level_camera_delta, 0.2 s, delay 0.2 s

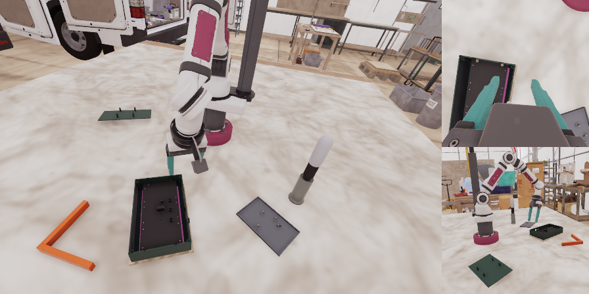R -59 388 387, -10 95 28, 95 0 32, 56. Camera 1258, 6 62 78, 99 -10 0

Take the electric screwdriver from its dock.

R579449502493482496500
